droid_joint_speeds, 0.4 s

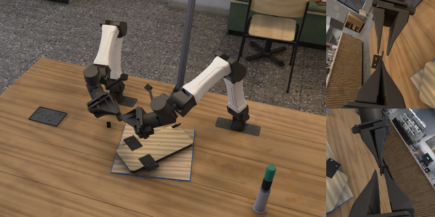R joints 7 -19 144 -24 54 112, 400 -126 240, 72 67 -16, 44 -26 86, 15. L joints 33 19 93 5 52 93, 418 -97 239, 26 -90 -36, -42 23 -88, 1. Camera 1355 363 1150, -73 -24 -64, -32 95 1

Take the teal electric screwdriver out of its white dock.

[-0.16, -0.23, 0.07, 0.19, -0.12, -0.10, 0.80, 0.00, 0.00, 0.00, 0.00, 0.00, 0.00, 1.00]
